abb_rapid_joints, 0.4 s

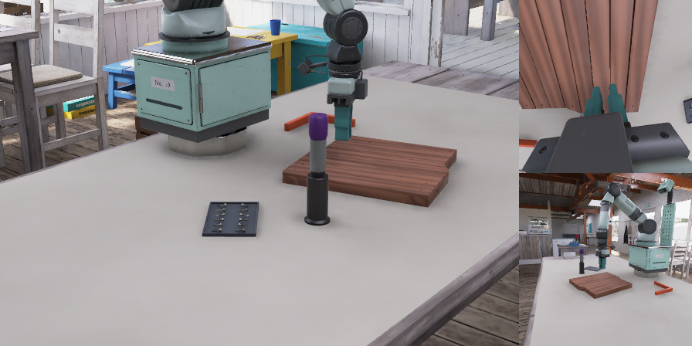R joints 16 46 26 124 -55 23 34, 387 14 99, 0 0 -100, 39 -92 0, 13. Camera 1287 -1265 583, -62 70 -34, 75 66 -1
MoveAbsJ [15.6,45.6,26.5,123.7,-55.3,22.8,33.5], vmax, fine, tool0;
g_MoveTo 13.2;

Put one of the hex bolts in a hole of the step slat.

MoveAbsJ [29.5,42.2,24.8,131.6,-62.8,18.4,22.1], vmax, fine, tool0;
